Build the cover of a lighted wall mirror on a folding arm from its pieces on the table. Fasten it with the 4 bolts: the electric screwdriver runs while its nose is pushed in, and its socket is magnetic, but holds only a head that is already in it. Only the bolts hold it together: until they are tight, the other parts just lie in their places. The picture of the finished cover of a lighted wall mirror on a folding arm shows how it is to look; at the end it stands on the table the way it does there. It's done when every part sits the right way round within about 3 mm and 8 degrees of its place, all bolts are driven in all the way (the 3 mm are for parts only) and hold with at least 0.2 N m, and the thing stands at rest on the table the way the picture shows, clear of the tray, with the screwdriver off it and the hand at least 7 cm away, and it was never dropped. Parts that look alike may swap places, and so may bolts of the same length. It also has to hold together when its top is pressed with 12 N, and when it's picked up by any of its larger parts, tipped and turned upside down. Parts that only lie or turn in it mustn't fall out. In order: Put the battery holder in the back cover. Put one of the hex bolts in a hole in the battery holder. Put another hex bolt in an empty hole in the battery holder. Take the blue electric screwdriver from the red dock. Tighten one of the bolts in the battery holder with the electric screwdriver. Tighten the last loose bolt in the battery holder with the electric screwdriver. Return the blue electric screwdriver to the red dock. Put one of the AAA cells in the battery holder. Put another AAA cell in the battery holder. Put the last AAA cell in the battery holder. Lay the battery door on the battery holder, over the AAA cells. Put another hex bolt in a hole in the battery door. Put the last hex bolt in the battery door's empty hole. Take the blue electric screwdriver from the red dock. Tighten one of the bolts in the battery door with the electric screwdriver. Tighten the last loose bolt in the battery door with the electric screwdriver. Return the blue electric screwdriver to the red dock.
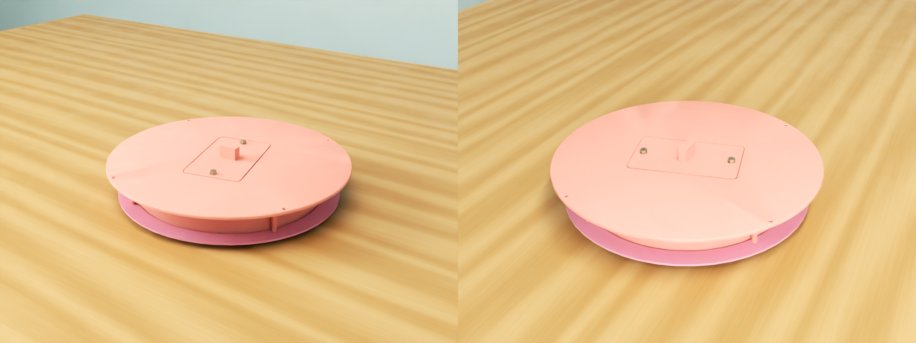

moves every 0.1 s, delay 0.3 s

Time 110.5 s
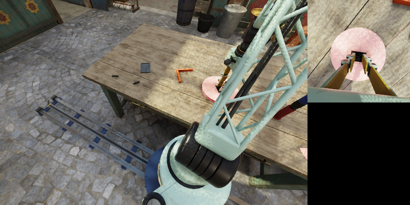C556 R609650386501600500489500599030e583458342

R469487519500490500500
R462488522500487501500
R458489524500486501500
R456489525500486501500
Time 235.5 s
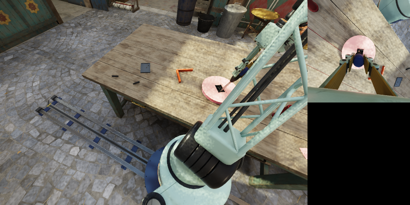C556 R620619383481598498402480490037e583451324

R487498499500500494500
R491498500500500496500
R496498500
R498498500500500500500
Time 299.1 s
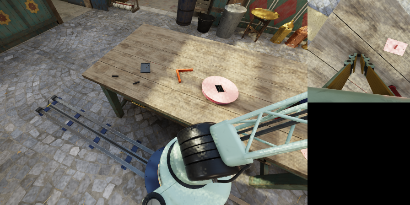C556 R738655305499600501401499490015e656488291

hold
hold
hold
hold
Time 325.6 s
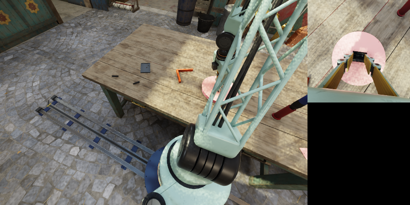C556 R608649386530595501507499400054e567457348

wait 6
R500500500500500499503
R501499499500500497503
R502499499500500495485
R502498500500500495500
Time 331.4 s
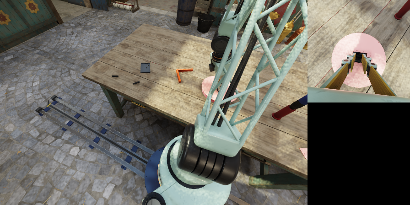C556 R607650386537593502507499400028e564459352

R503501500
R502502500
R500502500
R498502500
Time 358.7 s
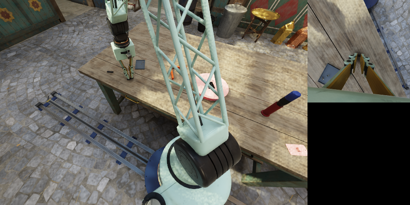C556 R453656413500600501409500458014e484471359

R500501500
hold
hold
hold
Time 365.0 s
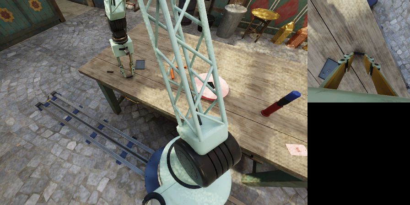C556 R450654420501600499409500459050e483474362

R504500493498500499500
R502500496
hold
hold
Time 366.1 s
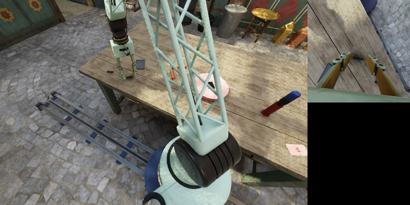C556 R452654416502600495409500460068e484473361

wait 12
R500501500500500500495
R501504500
R501507500500500500489
R501509500
R500507500
R500504500
hold
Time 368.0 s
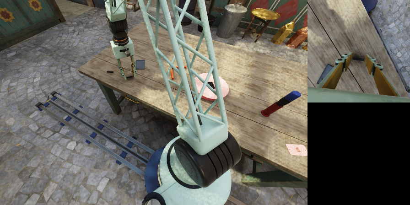C556 R452656416502600495409500460057e483474363

R500500500500500500493
hold
R500500500500500500494
hold
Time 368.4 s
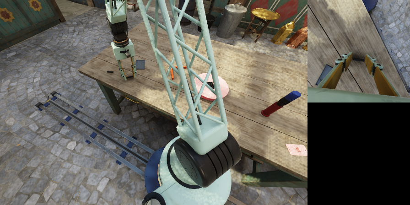C556 R452657416502600495409500460049e483475363

hold
hold
hold
hold
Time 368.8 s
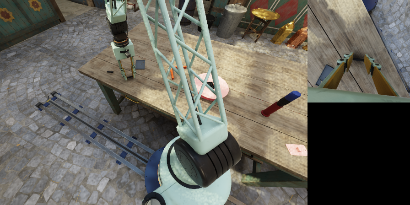C556 R452657416502600495409500460048e483475363

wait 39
R500499500
R500497501
R502493500
R505489500499499499500
R512485498499497499500
R520483497499495499500
R530482494499493499500
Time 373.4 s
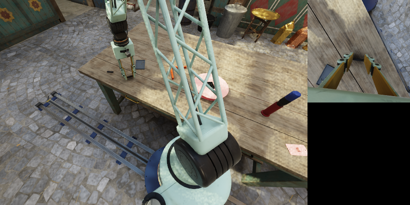C556 R452655416502600495409500459048e484473362

R536483493499491499500
R542485493499490498500
R546485492499489497500
R549486491498488496500
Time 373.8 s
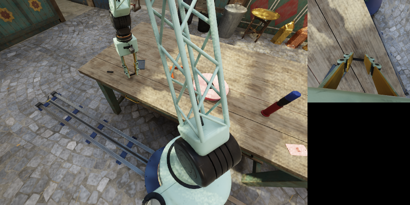C556 R462648414503600495412500452048e492467358

R550487491498489496500
R550490492499489496500
R551492491499488496500
R550493492499488496500
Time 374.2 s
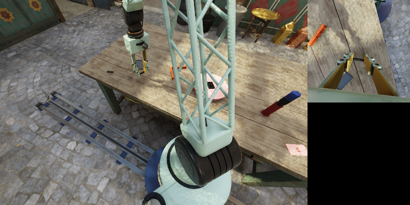C556 R481642411505600494421500438048e504461353

R551493491499489496500
R551493492499489496500
R550494492500488496500
R549496493500488495500
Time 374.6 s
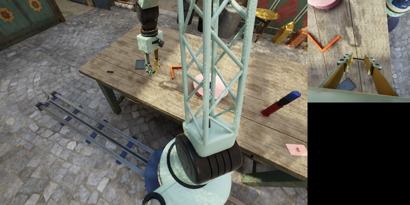C556 R502639407508600494433501426048e515456349

R549497493500489495500
R549499493500489495500
R550499494500488496500
R551500494500488496500
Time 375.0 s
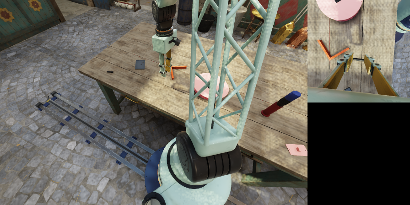C556 R523636404511599496446503416048e525453345

R552502493500489496500
R552504491500489495500
R551505491501488495500
R550505492501488495500
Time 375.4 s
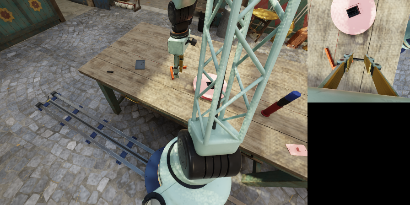C556 R546636401514599498463504407048e535451343

R550506492500489495500
R551508492500489496500
R550510492501489496500
R549510493501489496500
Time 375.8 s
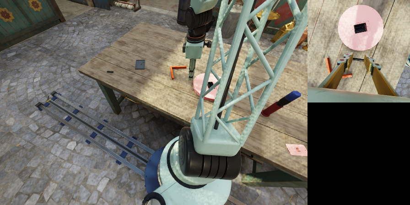C556 R565638398517599502477506403048e545451342

R546510493501489496500
R539509493501491496500
R532507494501493496500
R522504496500495497500
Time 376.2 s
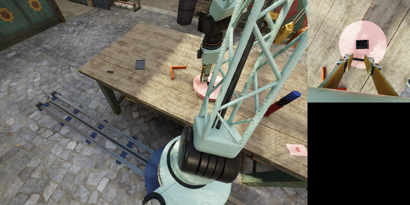C556 R585643395518598506493507400048e558453343

R515502498499496498500
R507501499
R503500500
hold
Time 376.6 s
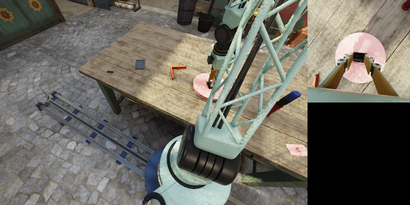C556 R597646392520598508503508400048e564454343

hold
hold
hold
hold
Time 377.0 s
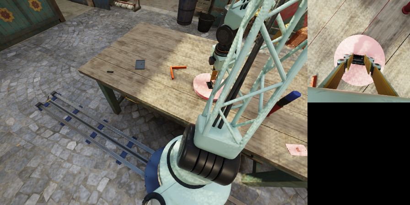C556 R598646392521597508504507400048e564454344

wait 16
R500501500
R499503501
R498505501
R498506501
R499505500501500500500
R499504500
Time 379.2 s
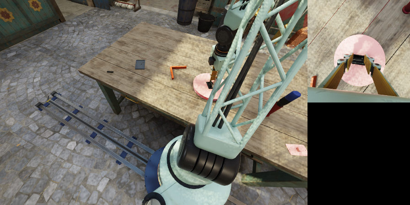C556 R598647393521597508504507400048e564455345

R500501499
R500500499
R500500498
R500501499499500500500
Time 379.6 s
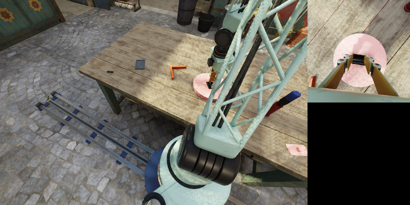C556 R598649393521597509504508400048e565456346

R501500500498500499500
R500501501496500499500
R500501501495500500500
R499502501495500500500
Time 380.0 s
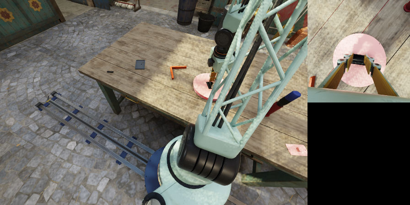C556 R598649392521597508504507400048e565456346

R499502501496500500500
hold
R500500500499499500500
hold
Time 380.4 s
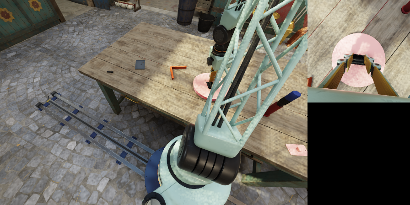C556 R598649392522598500504499400048e564458350

hold
R500500500
hold
hold
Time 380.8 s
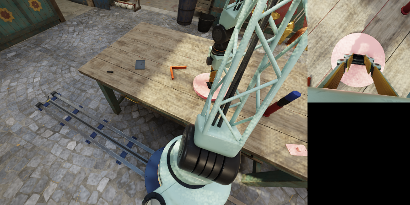C556 R598649393521598500505499400048e564458350

R500500500500500500515
R500500500500500500505
hold
hold
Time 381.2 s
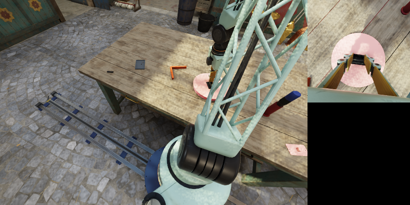C556 R598649393522598500505499400049e564458350

hold
hold
hold
hold
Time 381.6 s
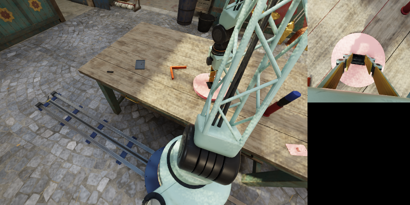C556 R598649393522598500505499400053e564458350

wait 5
R500500500500500498500
R500499500500500493500
R499498500500500490488
R498497501501500489500
R499498501501500491476
hold
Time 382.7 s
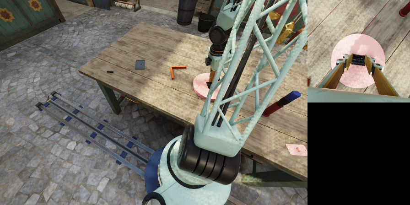C556 R598649393529596500505499400053e561458352

R500502500
R500504499
R500504500
R500502501
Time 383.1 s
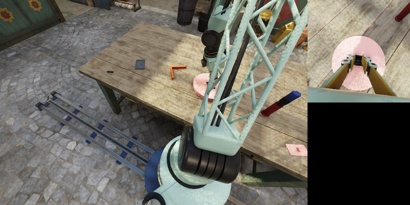C556 R597648393536593502505500400029e557459354

R500501501
hold
hold
hold
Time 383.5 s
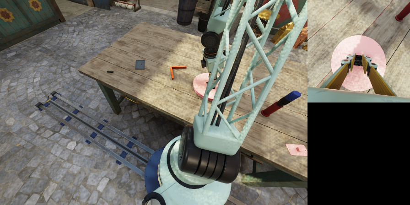C556 R597650393536593501505500400029e557459355

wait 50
R500499500
R500497500500500500503
R496495500499500500497
R490492501498498500500
R481489502497496501500
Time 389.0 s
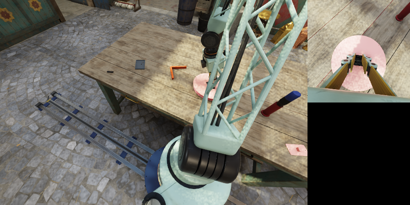C556 R597649393536593502505500400029e557459354

R473487503496494501500
R464487505494492502500
R456489506493490502500
R451491506492489503500
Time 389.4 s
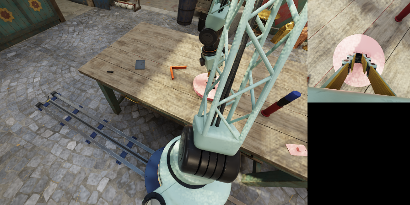C556 R592646394536593500509497400026e551456351

R447491507491488503497
R447491507491488503500
R446493506491489503496
R447494507491489502500
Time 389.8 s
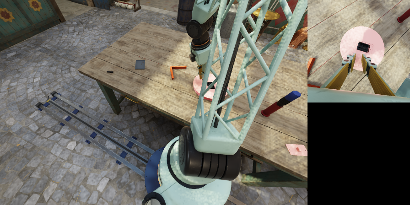C556 R571640396535594496526486404026e539455349

R447495508490489502500
R447496508491489502500
R447498507491488502500
R448500505491488501503
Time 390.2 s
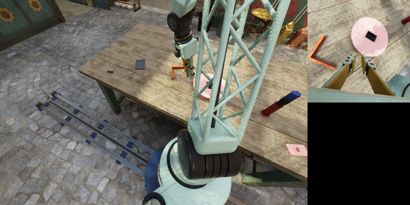C556 R552637399536593491539476411022e526456350

R447502506491489500496
R446503506491489499500
R446504506491489499493
R447504506491489499500
